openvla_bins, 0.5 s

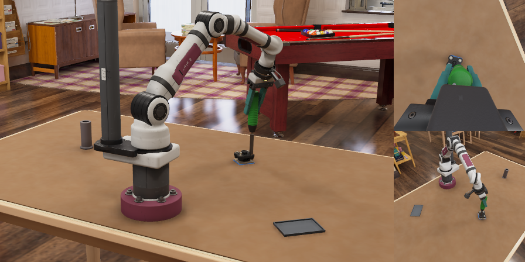R 184 -71 2057, -20 81 55, 84 -14 52, 32. Camera 701, 1 -96 -28

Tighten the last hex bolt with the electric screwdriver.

128 128 128 128 128 128 1
